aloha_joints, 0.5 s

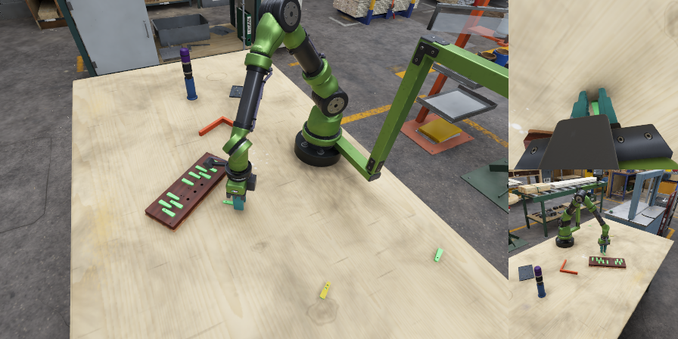R joints 9 32 32 118 -39 42 -114, 349 112 773, 0 0 -100, 57 82 0, 20. Camera 520 583 1430, -29 -63 -72, -91 41 1
[0.156, 0.566, 0.553, 2.063, -0.684, 0.740, -1.996, 0.22]

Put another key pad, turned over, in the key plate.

[0.166, 0.578, 0.549, 2.042, -0.686, 0.756, -2.017, 0.22]
